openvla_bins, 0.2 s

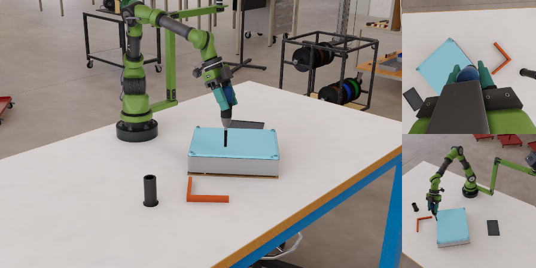R 89 -96 1621, 37 92 10, -57 32 -76, 41. Camera 803, 0 -92 -39

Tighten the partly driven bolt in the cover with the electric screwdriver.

92 124 131 128 128 128 4
